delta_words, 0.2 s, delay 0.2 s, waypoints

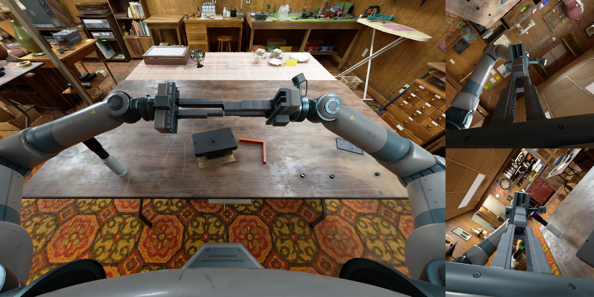R 16 243 344, -100 0 0, 0 87 49, 19. L -10 243 344, 100 0 0, 1 -50 87, 15. Base. Head 0 50. Camera 1331, 0 77 64, 100 0 0

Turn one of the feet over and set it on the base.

R left 2 tipaway 0 L right 0 close 6 B500499500 E500500
